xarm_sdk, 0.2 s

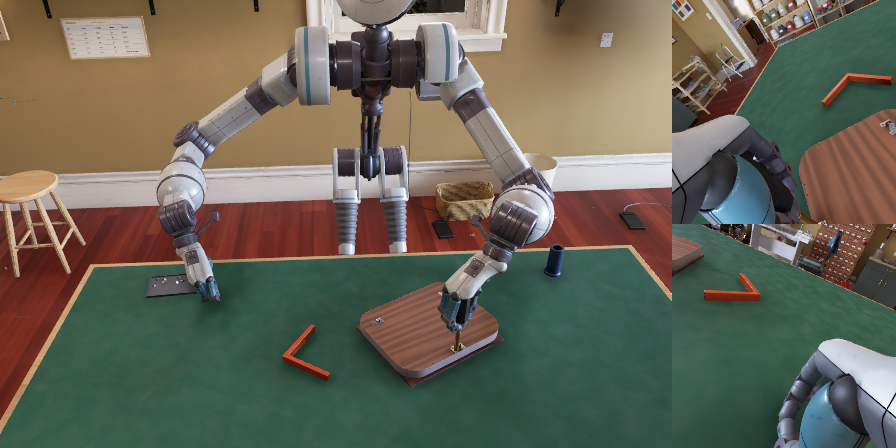R 539 -487 772, -7 22 -97, 98 19 -3, 0, tips 24 49 133, 28 64 135, 9 55 83. L 812 142 907, 0 0 -100, -59 81 0, 22, tips 22 -36 153, 34 -78 154, 9 -80 155. Base. Camera 1793 -144 1795, -85 0 -53, 2 100 -3
right.set_servo_cartesian([539.3, -486.9, 771.7, -178.5, -13.2, 100.7])
right.set_gripper_position(0)
right.move_thumb(24.1, 48.7, 132.9)
right.move_index(27.9, 64.3, 135.0)
right.move_middle(8.8, 54.8, 83.2)
left.set_servo_cartesian([812.5, 142.1, 907.4, -179.9, 0.0, -143.8])
left.set_gripper_position(157)
left.move_thumb(21.7, -36.3, 152.9)
left.move_index(34.2, -77.8, 154.0)
left.move_middle(8.6, -79.7, 154.5)
base.move(0.0, 0.0, 0.0)

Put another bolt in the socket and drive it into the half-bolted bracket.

right.set_servo_cartesian([539.9, -486.8, 771.9, -178.5, -13.2, 100.8])
right.move_thumb(24.4, 50.8, 132.0)
right.move_index(27.9, 61.7, 133.8)
right.move_middle(8.8, 54.8, 83.1)
left.set_servo_cartesian([811.6, 142.9, 903.4, -180.0, -0.1, -143.9])
left.set_gripper_position(52)
left.move_thumb(24.6, -63.2, 143.9)
left.move_index(31.7, -66.8, 150.9)
left.move_middle(8.4, -66.0, 148.7)
base.move(0.0, 0.1, 0.0)
